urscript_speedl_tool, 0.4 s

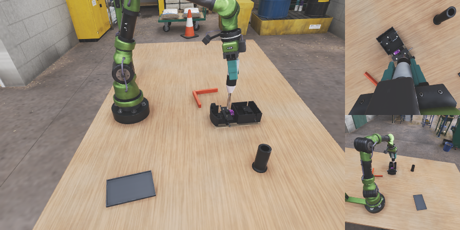R 207 356 712, 17 98 -12, -32 -6 -95, 39. Camera 579, -3 60 80, 100 5 0

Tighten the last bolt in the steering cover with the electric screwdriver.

speedl(in_tool([-0.006, -0.004, 0.012, -0.05, 0.03, -0.01]), a=5)
rq_move(174)
